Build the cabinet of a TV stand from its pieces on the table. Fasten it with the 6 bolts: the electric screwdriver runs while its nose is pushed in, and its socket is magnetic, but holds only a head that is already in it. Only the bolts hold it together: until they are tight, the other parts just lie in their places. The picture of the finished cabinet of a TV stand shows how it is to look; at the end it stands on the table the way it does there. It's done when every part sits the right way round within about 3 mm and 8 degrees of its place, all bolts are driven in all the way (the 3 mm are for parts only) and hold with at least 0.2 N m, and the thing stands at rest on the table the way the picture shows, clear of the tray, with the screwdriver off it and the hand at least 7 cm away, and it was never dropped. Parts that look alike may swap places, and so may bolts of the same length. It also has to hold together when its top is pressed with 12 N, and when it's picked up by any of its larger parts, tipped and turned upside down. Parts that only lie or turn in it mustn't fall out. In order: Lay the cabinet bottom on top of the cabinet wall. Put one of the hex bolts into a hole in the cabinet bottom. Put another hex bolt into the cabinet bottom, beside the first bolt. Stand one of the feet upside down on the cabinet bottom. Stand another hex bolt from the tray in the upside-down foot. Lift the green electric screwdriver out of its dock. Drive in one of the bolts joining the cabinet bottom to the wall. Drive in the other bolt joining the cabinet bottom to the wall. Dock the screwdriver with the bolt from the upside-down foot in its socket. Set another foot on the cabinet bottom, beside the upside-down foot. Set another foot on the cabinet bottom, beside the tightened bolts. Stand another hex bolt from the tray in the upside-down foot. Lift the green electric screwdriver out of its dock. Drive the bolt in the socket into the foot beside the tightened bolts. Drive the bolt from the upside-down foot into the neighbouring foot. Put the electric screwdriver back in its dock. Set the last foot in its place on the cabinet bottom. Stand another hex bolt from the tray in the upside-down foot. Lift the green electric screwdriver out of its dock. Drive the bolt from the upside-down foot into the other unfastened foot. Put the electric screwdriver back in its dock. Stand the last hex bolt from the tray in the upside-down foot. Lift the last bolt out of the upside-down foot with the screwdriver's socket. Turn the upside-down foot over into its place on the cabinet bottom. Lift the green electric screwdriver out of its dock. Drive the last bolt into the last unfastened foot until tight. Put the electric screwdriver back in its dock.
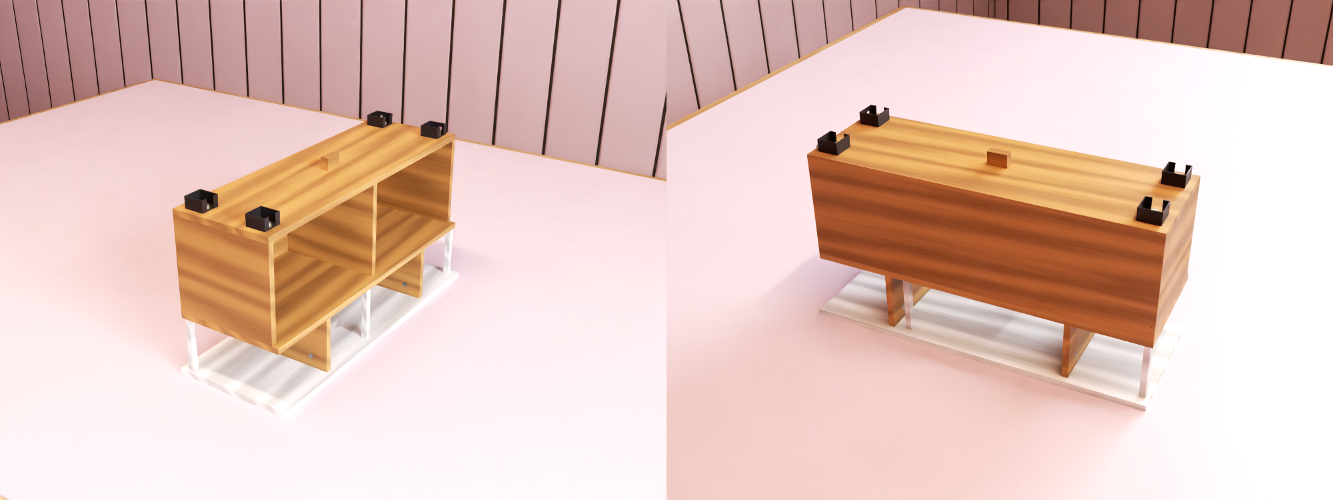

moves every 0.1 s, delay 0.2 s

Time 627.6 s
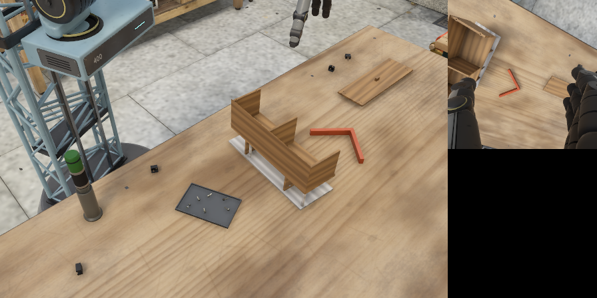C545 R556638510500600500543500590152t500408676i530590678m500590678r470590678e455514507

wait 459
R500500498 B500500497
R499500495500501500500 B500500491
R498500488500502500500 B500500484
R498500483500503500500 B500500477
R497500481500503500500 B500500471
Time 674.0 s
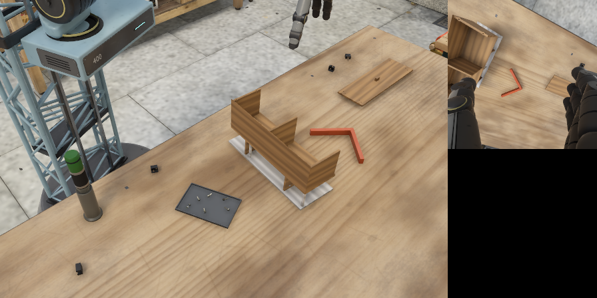C545 R556638504500600500547500589152t500408676i530590678m500590678r470590678e454514505

R497500482500503500500 B500500465
R496499483500503500500 B500500460
R495499483500503500500 B500500454
R494500483500503500500 B500500448
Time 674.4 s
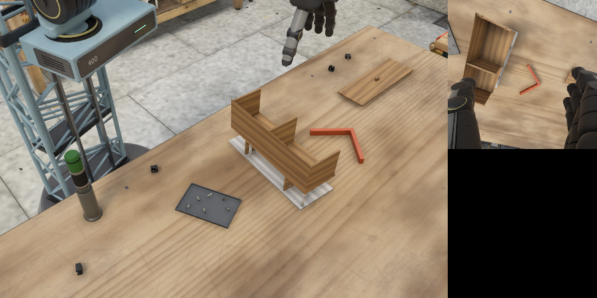C545 R551638484500600499557500582152t500408676i530590678m500590678r470590678e451514498

R494500483500503500500 B500500443
R494500485 B500500439
R494500487500502500500 B500500434
R493500488500502500500 B500500430
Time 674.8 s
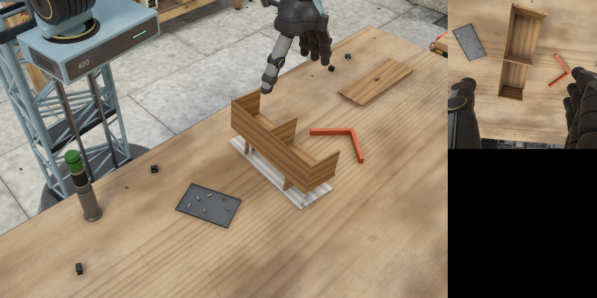C545 R539638453500600500571501570152t500408676i530590678m500590678r470590678e445513487

R493500488500502500500 B500500426
R493500490500502500500 B500500424
R493500492500502500500 B500500421
R493500493 B500500418
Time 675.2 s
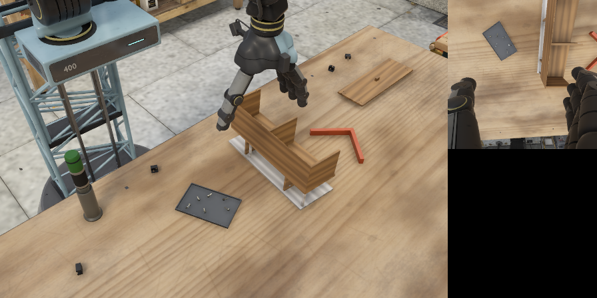C545 R513638414500600500587500549152t500408676i530590678m500590678r470590678e430513471

R494499494500501500500 B500500416
R495500495 B500500415
R496500498500501500500 B500500415
R497500499 B500500415
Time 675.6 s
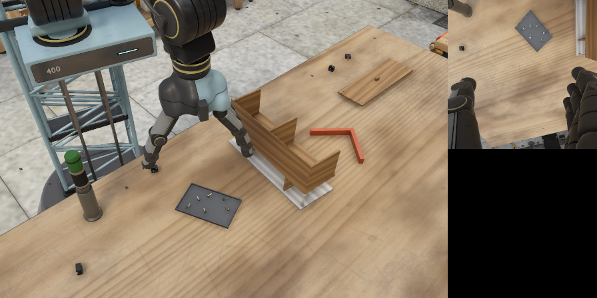C545 R479638384499600500597500526152t500408676i530590678m500590678r470590678e414513461

B500500415
B500500415
B500500416
R502500501 B500500418
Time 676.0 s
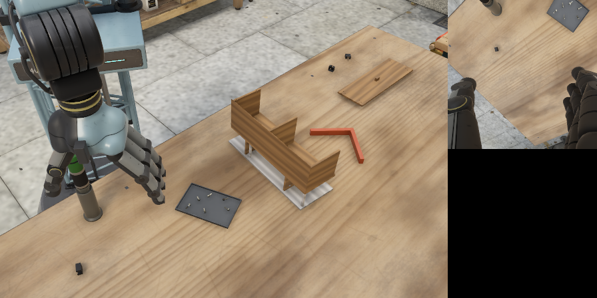C545 R440638365500600500600500501152t500408676i530590678m500590678r470590678e396513455

R504500501 B500500421
R506499501499499500500 B500500424
R507499502 B500500427
R508499502500499500500 B500500430
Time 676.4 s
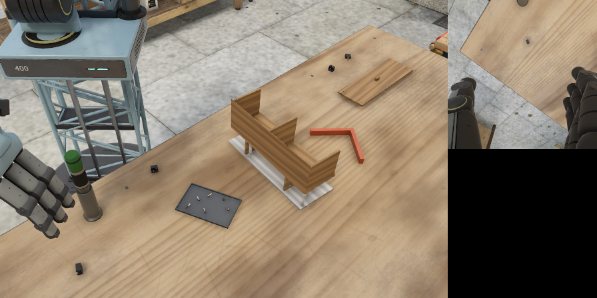C545 R407638356500600500598500481152t500408676i530590678m500590678r470590678e383513454

R509500501500498500500 B500500434
R510501500500498500500 B500500438
R511500501500498500500 B500500443
R513500500500498500500 B500500448
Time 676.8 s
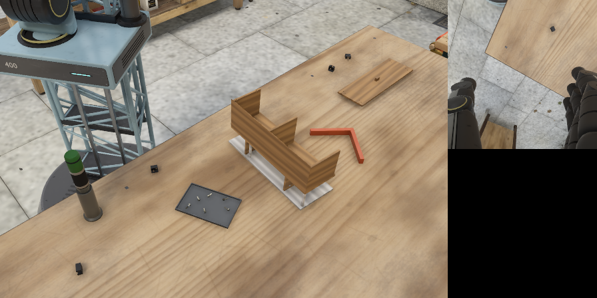C545 R372638355500600500593500463152t500408676i530590678m500590678r470590678e365513456

R515500499500498500500 B500500453
R516500498500497500500 B500500459
R517499498500497500500 B500500465
R517499498500497500500 B500500471
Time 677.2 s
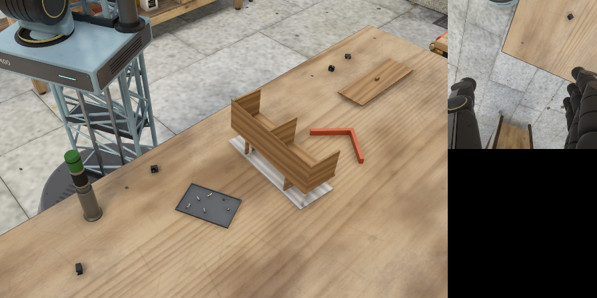C545 R356638356500600500589500454152t500408676i530590678m500590678r470590678e358513458

R518500498500497500500 B500500477
R518500497500497500500 B500500484
R519500497500497500500 B500500491
R519500497500497500500 B499500496
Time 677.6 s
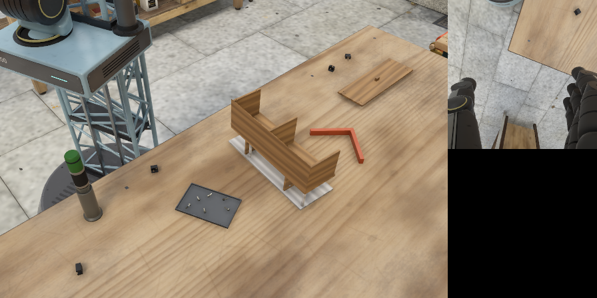C545 R349638358500600500587500451152t500408676i530590678m500590678r470590678e354514459

R518500498500497500500 B491500499
R514499498 B479500500
R509498500 B465500501
R504498501 B453500501
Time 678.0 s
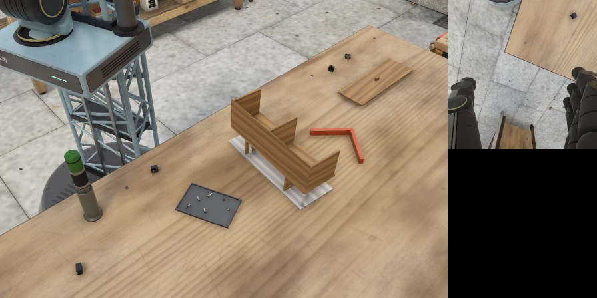C545 R356639360500600501589500454152t500408676i530590678m500590678r470590678e357514461

R501500501 B444500500
B437500500
B434500500
B434500500
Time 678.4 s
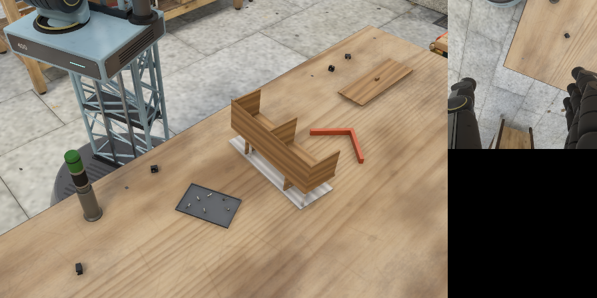C545 R368638379500600500589500454152t500408676i530590678m500590678r470590678e367514480

B437500500
B443500500
B453500500
R499500499500499500500 B465500500
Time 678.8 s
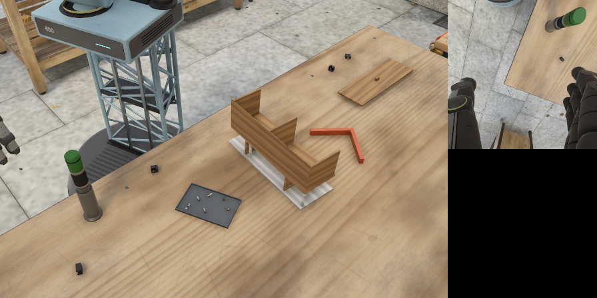C545 R380638402500600500589500454152t500408676i530590678m500590678r470590678e379514503

B478500500
B491500501
R502501499 B498500507
R509501498500499500500 B501500516
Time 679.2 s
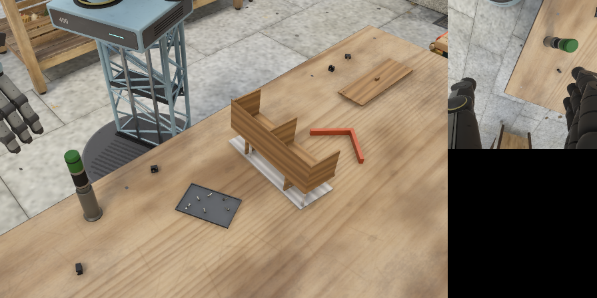C545 R384638411500600500589500454152t500408676i530590678m500590678r470590678e384514513

R519500498500497500500 B500500526
R526499498500496500500 B500500536
R528500499500495500500 B500500545
R529500500500495500500 B501500554
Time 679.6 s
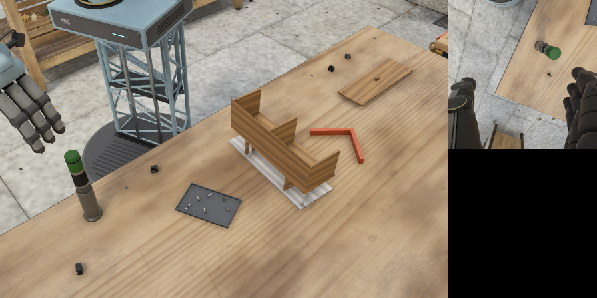C545 R402638409500600500593500463152t500408676i530590678m500590678r470590678e390514510

R527500501500496500500 B501500561
R525500502500496500500 B500500568
R521500504500497500500 B500500573
R518499505500497500500 B500500577
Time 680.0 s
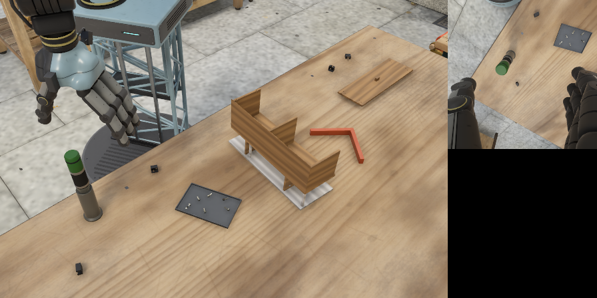C545 R437638411500600500598500482152t500408676i530590678m500590678r470590678e402514508

R514500504500498500500 B500500579
R510500504500498500500 B500500581
R506500504 B500500581
R503500502 B500500579
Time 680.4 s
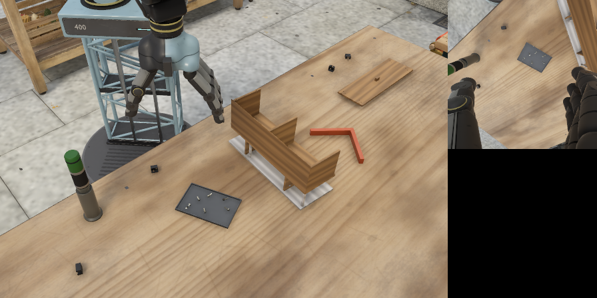C545 R481638424500600500600500508152t500408676i530590678m500590678r470590678e421515508

R498500499 B500500576
R495500497 B500500572
R492500495500501500500 B500500566
R489500492500502500500 B500500559
